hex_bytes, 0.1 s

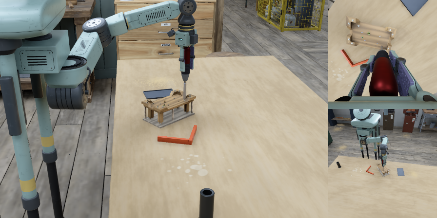R 88 534 1633, 0 100 0, 57 0 82, 35. Base. Camera 760, 0 41 91, 100 0 0

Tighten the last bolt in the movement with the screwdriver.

800800800800800800FFF800800800
